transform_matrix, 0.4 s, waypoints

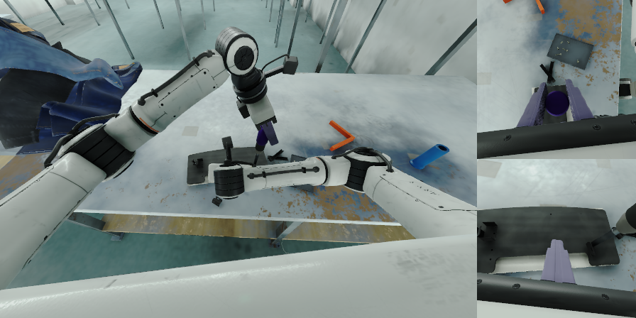R 466 -28 32, 63 -9 -77, -15 -99 -1, 0. L 472 -143 180, 8 -41 -91, -99 -9 -4, 37. Base. Head -6 54. Camera 141 -8 529, 59 -6 -81, -10 -99 0
right matrix: 0.762 -0.147 0.631 0.466 -0.118 -0.989 -0.088 -0.028 0.637 -0.007 -0.771 0.032; gripper: 0.000
left matrix: 0.064 -0.995 0.077 0.472 -0.907 -0.090 -0.411 -0.143 0.416 -0.044 -0.908 0.180; gripper: 0.037
base: 0.000 0.000 0.000
head: -0.105 0.942

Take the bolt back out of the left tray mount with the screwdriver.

right matrix: 0.779 -0.143 0.610 0.465 -0.115 -0.990 -0.085 -0.029 0.616 -0.004 -0.788 0.016
left matrix: 0.064 -0.995 0.080 0.469 -0.931 -0.088 -0.355 -0.151 0.360 -0.052 -0.931 0.181; gripper: 0.027
